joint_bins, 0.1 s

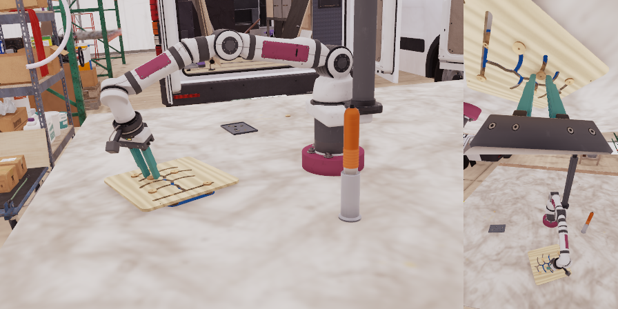R joints -11 71 42 -46 100 110, 500 32 48, -22 -31 -93, 81 -59 0, 21. Camera 439 1155 443, -13 -94 -31, -99 15 -6

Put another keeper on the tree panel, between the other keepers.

128 129 128 128 127 129 52
